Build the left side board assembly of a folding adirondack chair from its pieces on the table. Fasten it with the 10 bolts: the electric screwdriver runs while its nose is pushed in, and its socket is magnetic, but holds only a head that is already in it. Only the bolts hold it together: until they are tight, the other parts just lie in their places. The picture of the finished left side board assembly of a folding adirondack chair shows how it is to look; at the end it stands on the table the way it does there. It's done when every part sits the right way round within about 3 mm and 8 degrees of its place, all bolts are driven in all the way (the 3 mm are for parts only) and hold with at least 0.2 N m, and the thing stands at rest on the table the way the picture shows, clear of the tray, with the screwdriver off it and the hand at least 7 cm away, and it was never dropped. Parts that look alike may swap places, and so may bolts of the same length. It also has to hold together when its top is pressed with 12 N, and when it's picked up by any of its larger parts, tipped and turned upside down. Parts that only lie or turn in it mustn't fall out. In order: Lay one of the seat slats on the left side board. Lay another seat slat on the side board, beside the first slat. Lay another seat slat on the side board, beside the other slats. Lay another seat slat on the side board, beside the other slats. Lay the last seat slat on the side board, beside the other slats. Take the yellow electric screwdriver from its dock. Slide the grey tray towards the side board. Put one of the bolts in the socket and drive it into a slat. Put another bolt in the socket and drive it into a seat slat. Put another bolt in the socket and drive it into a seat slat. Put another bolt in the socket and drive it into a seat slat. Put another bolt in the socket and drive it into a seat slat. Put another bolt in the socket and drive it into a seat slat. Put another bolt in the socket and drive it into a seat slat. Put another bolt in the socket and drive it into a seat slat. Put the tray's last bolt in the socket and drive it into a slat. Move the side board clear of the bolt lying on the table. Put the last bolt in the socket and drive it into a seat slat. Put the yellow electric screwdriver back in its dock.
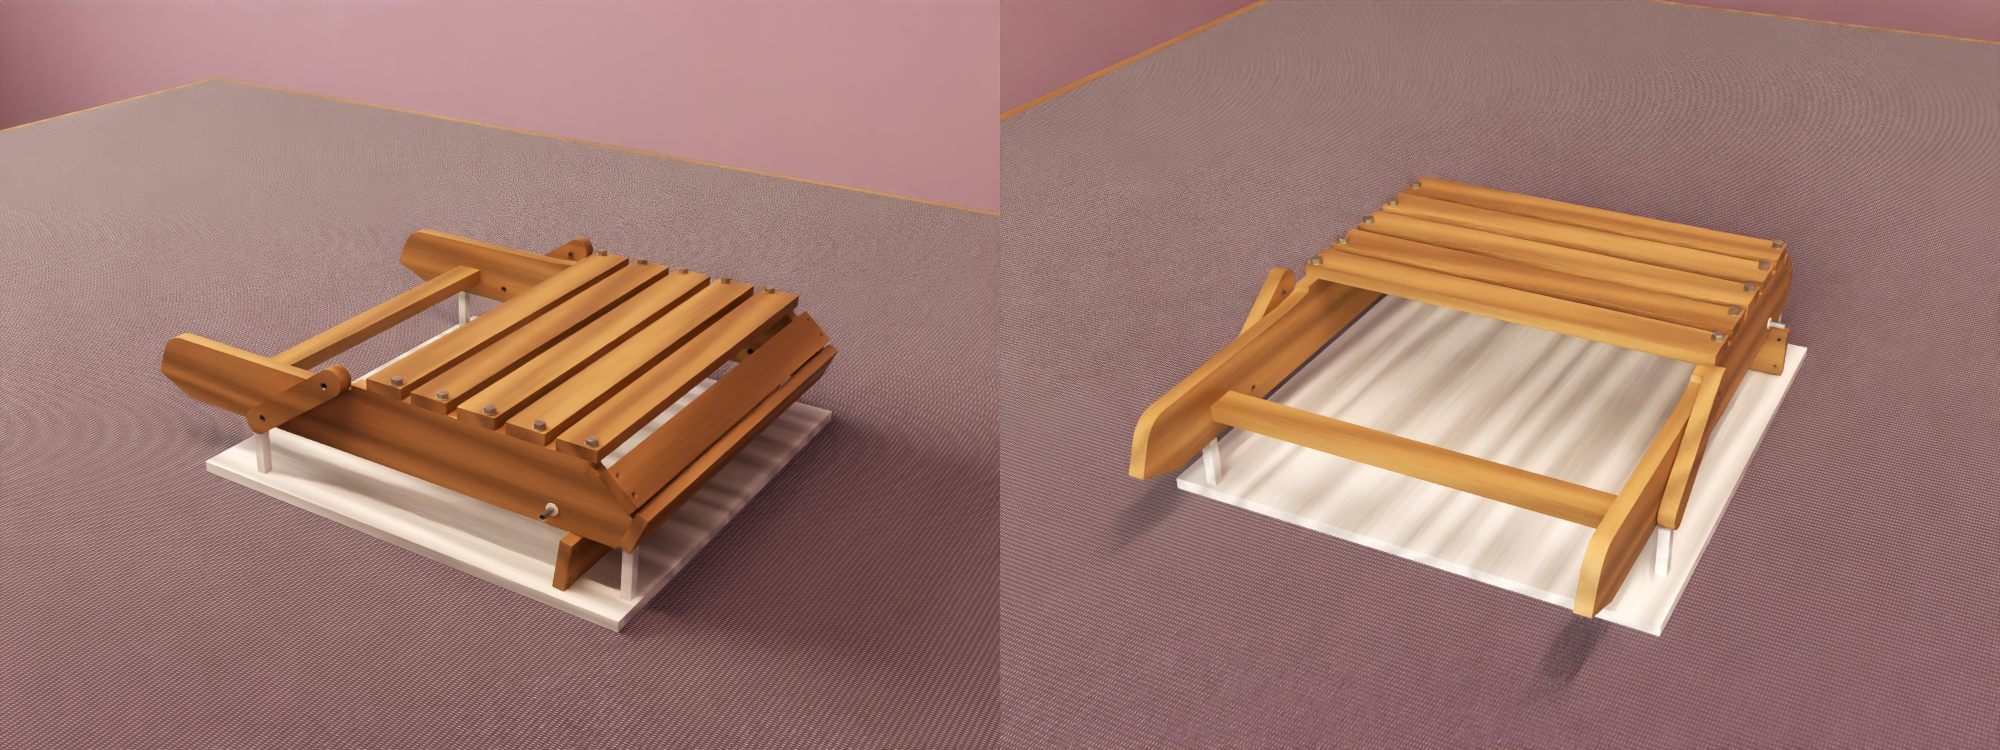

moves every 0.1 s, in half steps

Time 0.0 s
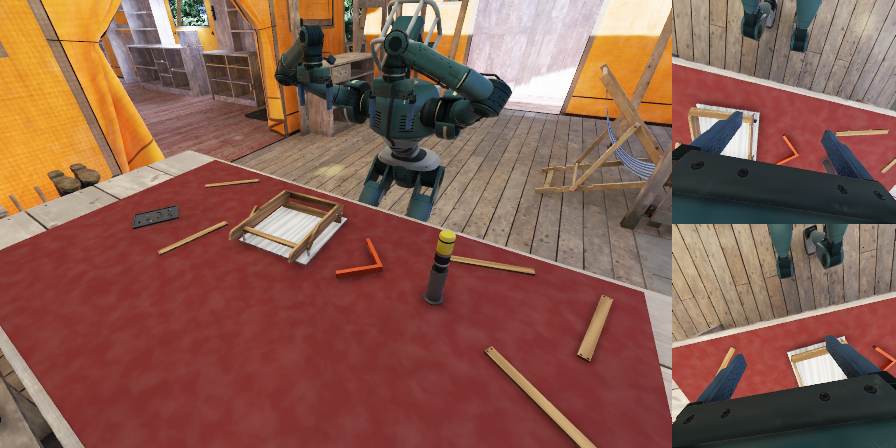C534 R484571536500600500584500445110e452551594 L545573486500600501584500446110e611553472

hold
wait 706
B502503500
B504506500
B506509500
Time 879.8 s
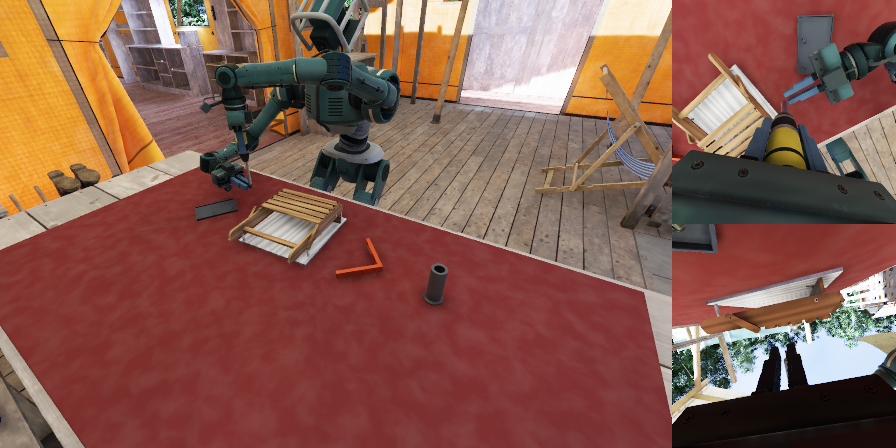C534 R425625486580519444556506582010e400620590 L428591484498600501481499598034e505535479

R478512507474494546500 L550500475
R480514504468490559500 L568502463
R482516503467488564500 L583502455e581488464
R482516500467484567500 L594500451
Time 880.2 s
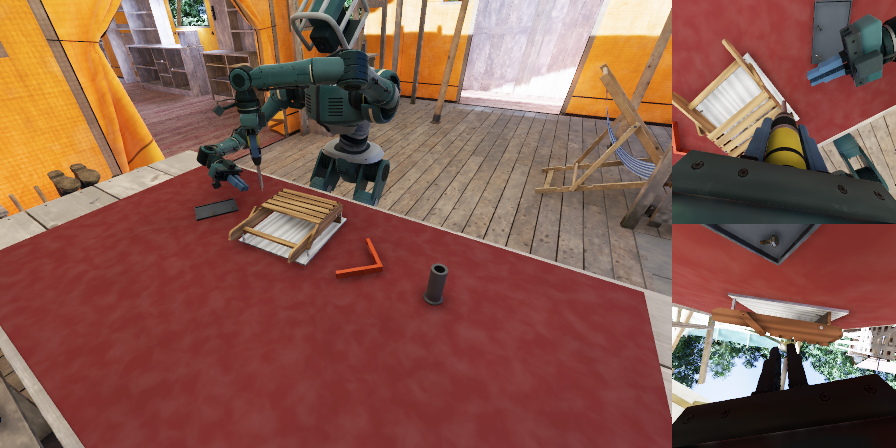C534 R421628487573537443541542580010e396617592 L442591477497600500481499598034e518533472

R480516499467480569500 L598498449
R480516499469474571500 L595498450
R479516500472472570500 L592500450
R477514502474470570500 L592502450
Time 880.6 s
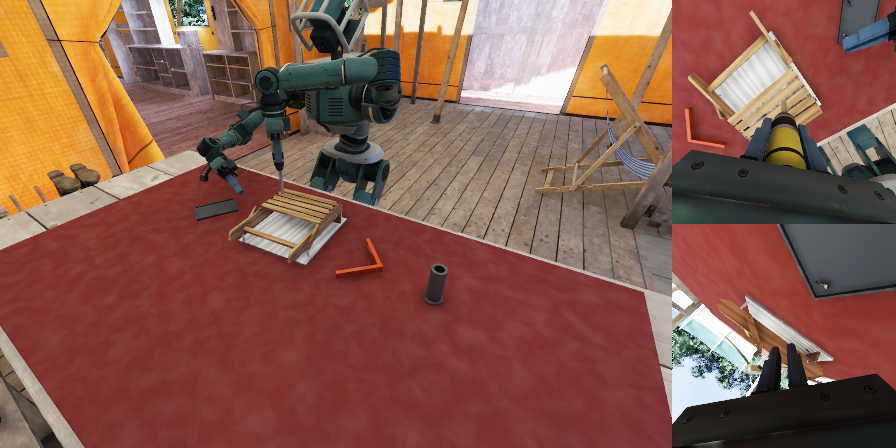C534 R417632487558559444498570571010e392612592 L461592467497600500481499598034e538533466

R477514502477466570500 L594502451498502499500e590504493
R477514502480464570500 L597500451
R480514502484462568500 L595500450
R479514500487460568500 L588504452
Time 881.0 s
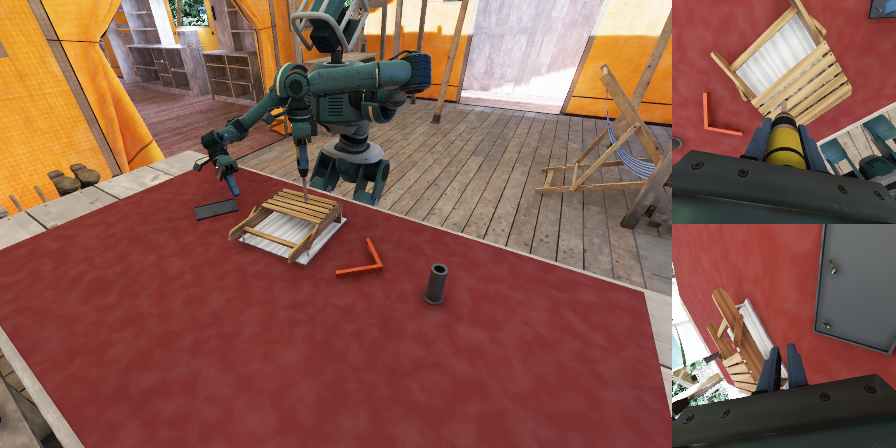C534 R412635488538575447446565554010e389607591 L481592456497600500482500598034e557536465

R476512501490456568500 L575508458
R476512503493456567500 L554510470
R477510502498456564500 L531512482
R480514502500458558500 L515510492
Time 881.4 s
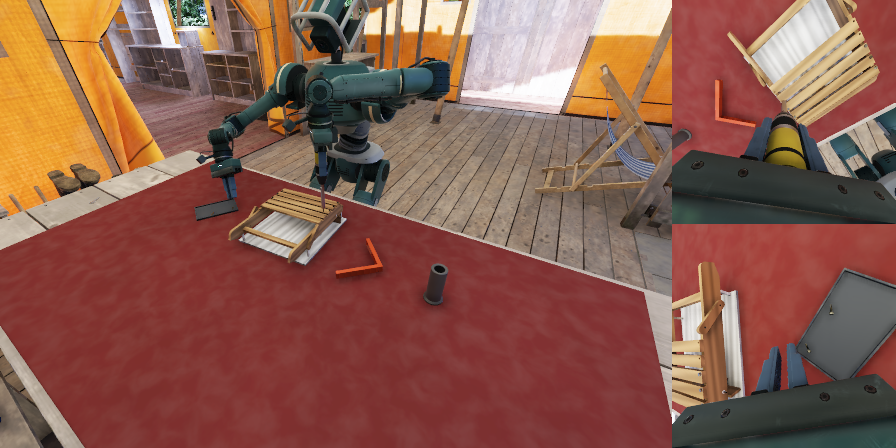C534 R408637488515586452409531527010e387603588 L493595449498600500482500598034e568540465

R483518501503462549500 L505508497
R486526504503472539500 L500504500
R490530502502482525500
R496530502502490513500
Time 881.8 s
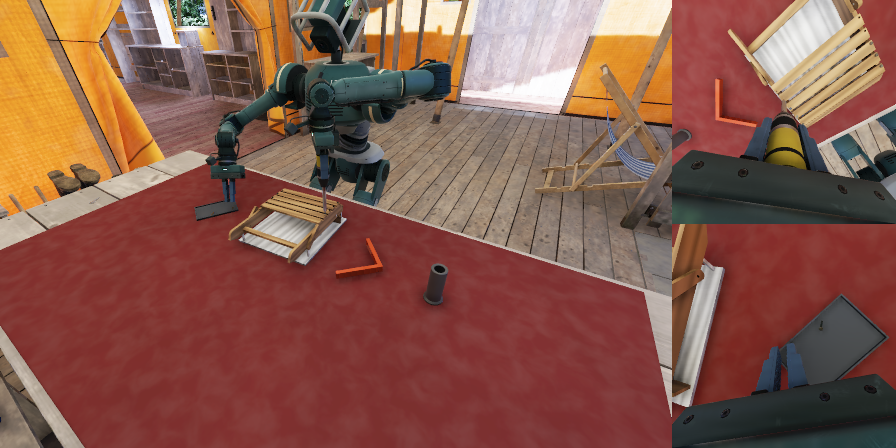C534 R405642489499589455400502506010e386601586 L494596448498600500482500598034e568540465

R499522502 L500498500
R500512500
hold
hold
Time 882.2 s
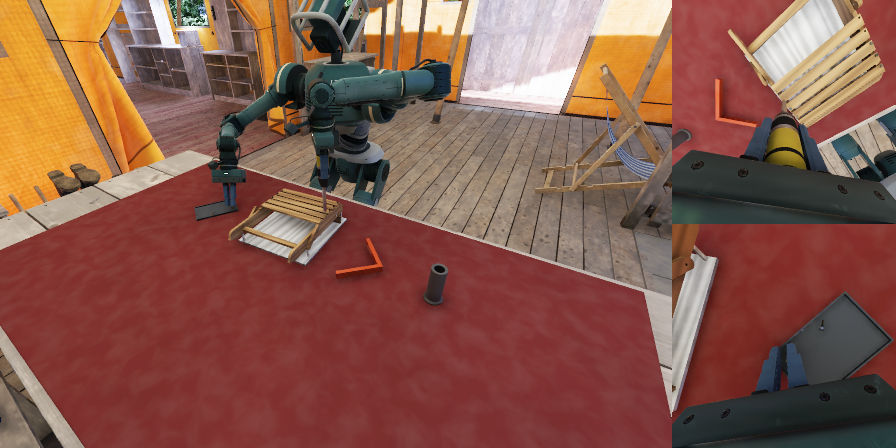C534 R404646489498590456400500505010e387602586 L494596448498600500482500598034e568540465

hold
hold
hold
hold
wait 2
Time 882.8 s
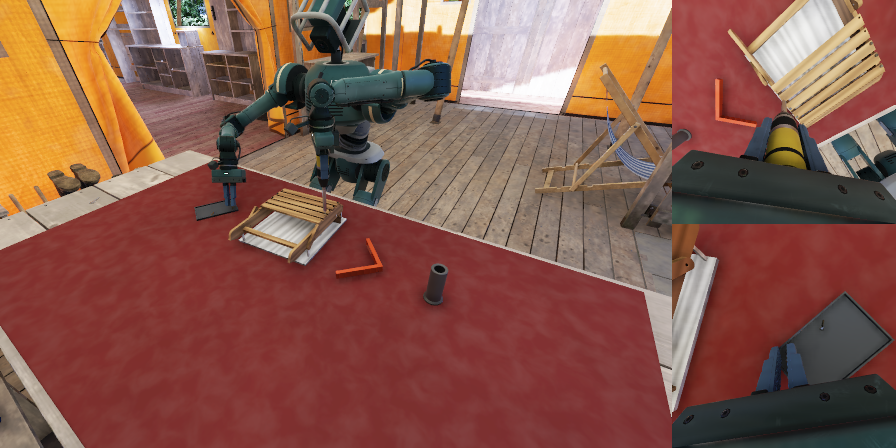C534 R404646489498590456400501505010e387602586 L494596448498600500481500598034e568540465

hold
hold
hold
hold
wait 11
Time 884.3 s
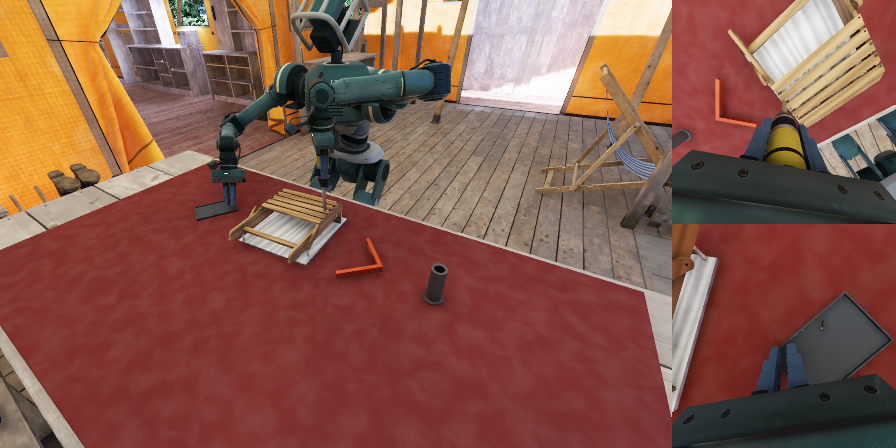C534 R404646489498590456400501505010e387602586 L494596448498600500481500598034e568540465

hold
hold
hold
hold
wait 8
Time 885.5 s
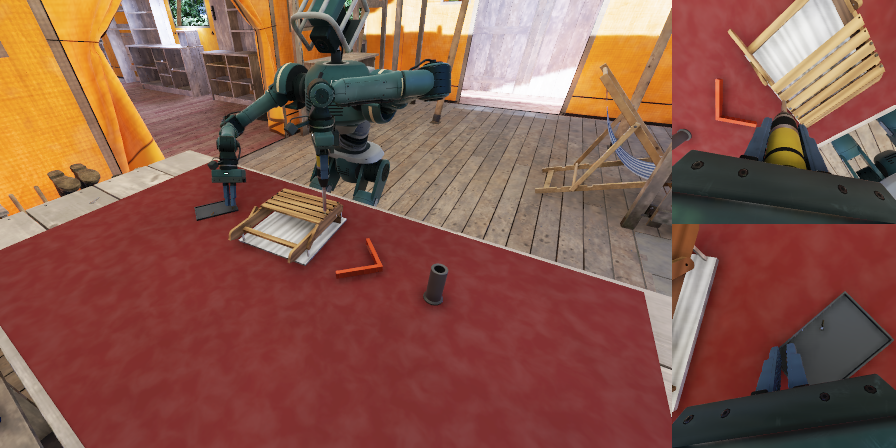C534 R404646489498590456400501505010e387602586 L494596448498600500481500598034e568540465

hold
hold
hold
hold
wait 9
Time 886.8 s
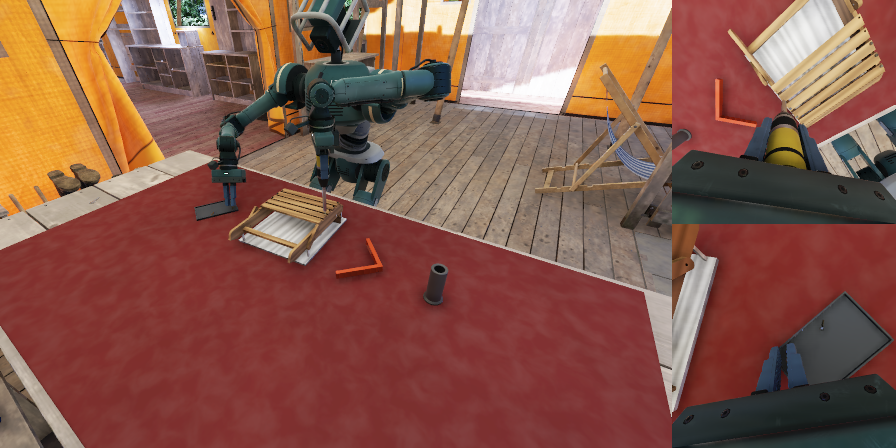C534 R404646489498590456400501505010e387602586 L494596448498600500481500598034e568540465

R500504500499502502500
R500508500 L500500500
R502512501498504499500 L498502499
R499514502498506499500 L498502499
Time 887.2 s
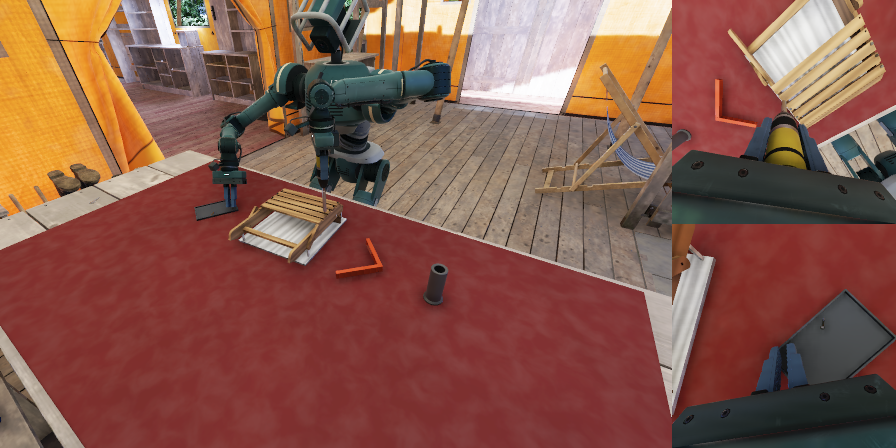C534 R405648489497589455400501507010e387603586 L494597448498600500481500598034e568541465

R497514500 L500502500
R497512500 L500502500
R500508500
R500506500 L500500500
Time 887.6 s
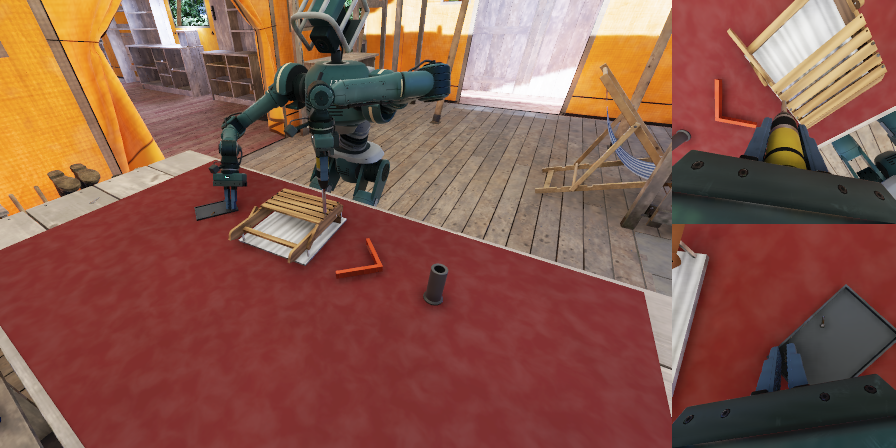C534 R404650489497589455400500508010e388604587 L494597448498600500481500598034e568541465

hold
R503502500 L502498501
hold
L499498502
R500502500 L496498499
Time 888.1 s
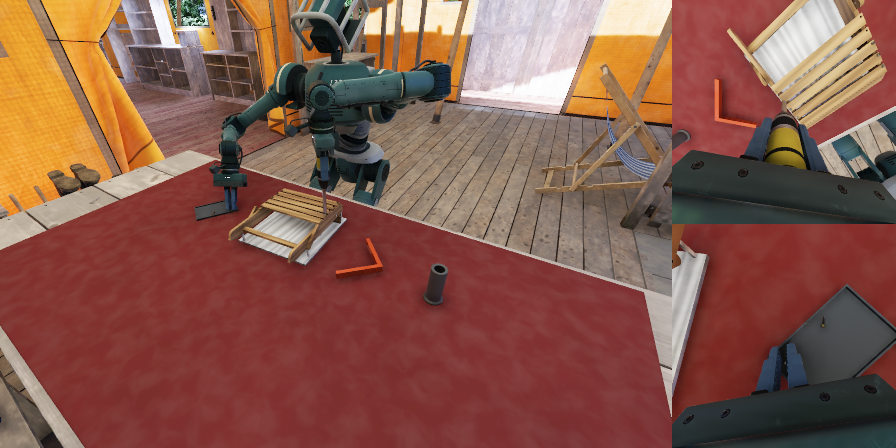C534 R404650489496589455400500508010e388604586 L494597448498600500481500598034e568541465

hold
L500498497
L503498497500500500500
L503498500
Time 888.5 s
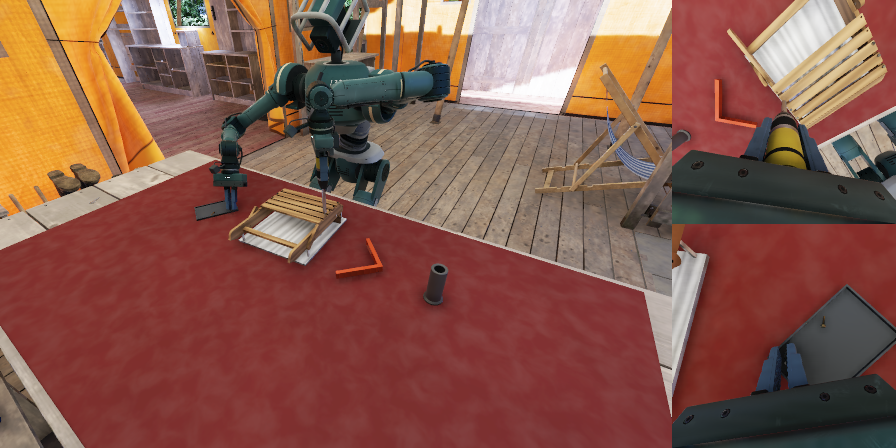C534 R404650489496589455400500508010e388604586 L494597448498600500482500598034e568541465

hold
hold
L500500500
Le496492502
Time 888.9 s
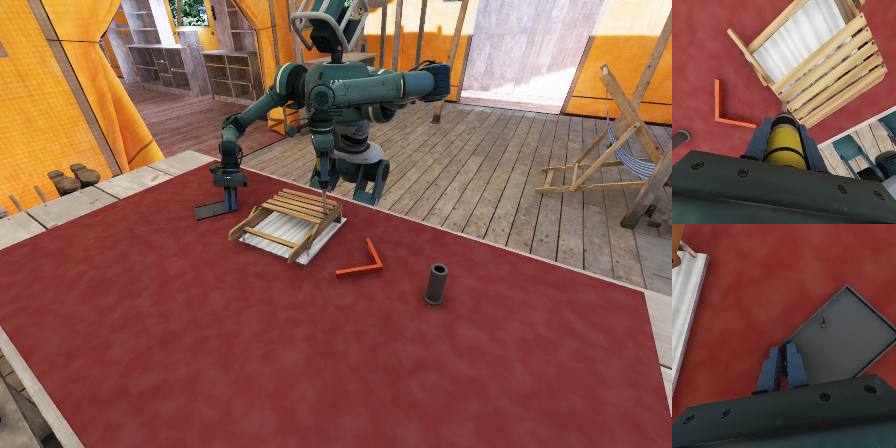C534 R404650489497589455400500508010e388604586 L494597448498600500482500598034e568541465

hold
hold
L500500500
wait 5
R500502500500500500497
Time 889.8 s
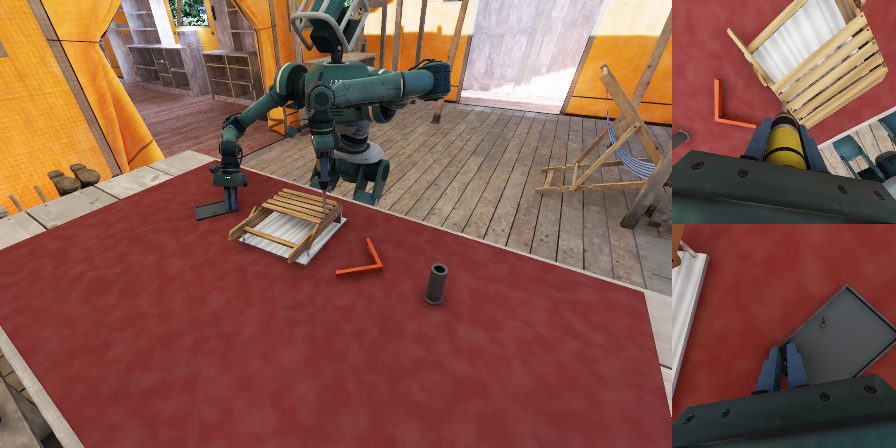C534 R404650489497589455400500508010e388604587 L494598448498600500482500598034e568540465

R500502500500500500505 L497500500
L497504500
R502502501500500500497 L499506502
L500508500
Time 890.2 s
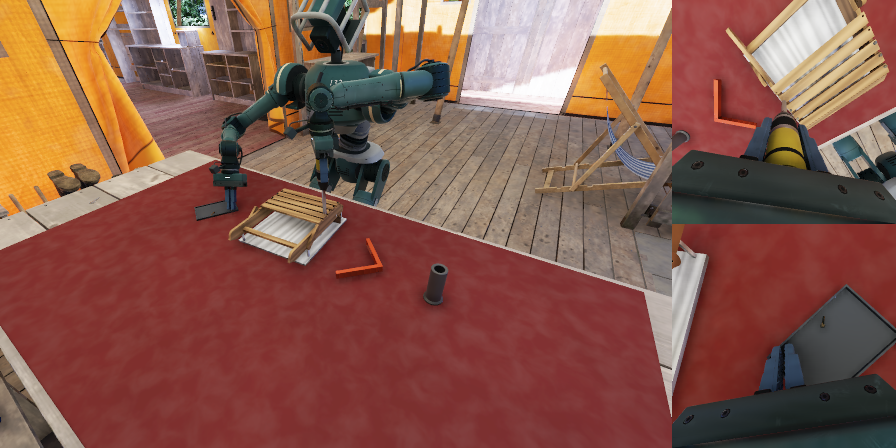C534 R404650489496589455400500508003e388604587 L493599448498600500482500598034e567540465

L500508500
L498510499
hold
hold
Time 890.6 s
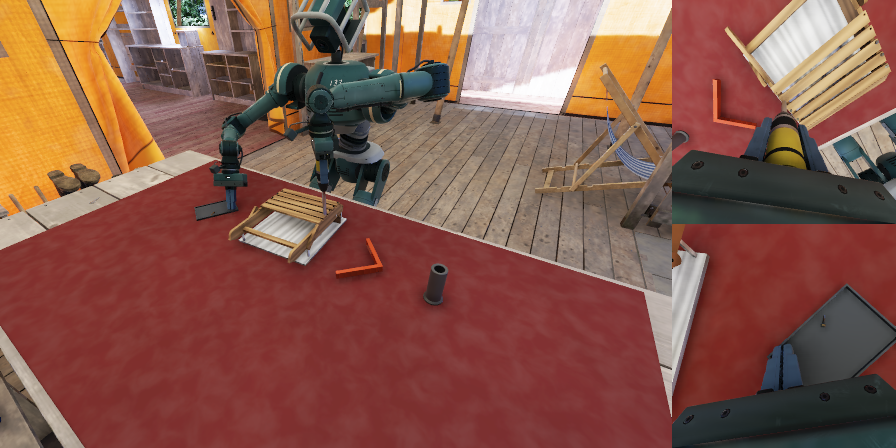C534 R404650489496589455400500508002e388604587 L493600448499600500481500598034e567541465

R500502500501500498505
hold
hold
L500508500
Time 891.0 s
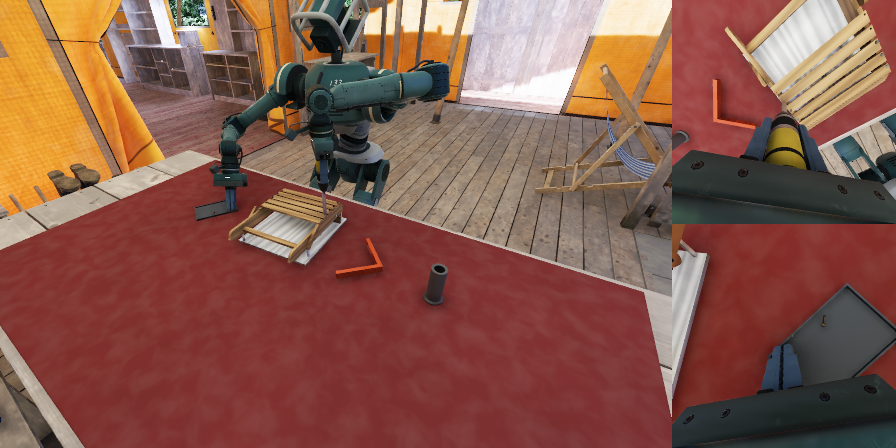C534 R404650489497589455400501508002e388604587 L493600448499600500481500598034e567541465

hold
hold
hold
hold
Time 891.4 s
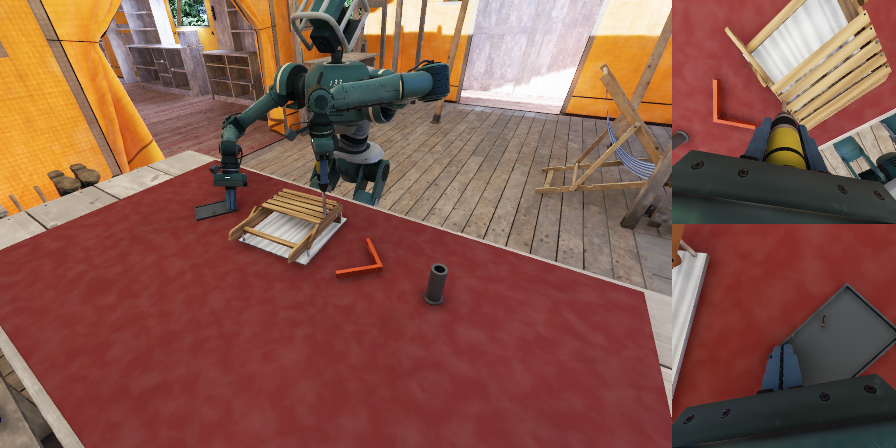C534 R404650489497589455400501508002e388604587 L494600448498600500481500598034e567541465

hold
hold
hold
hold
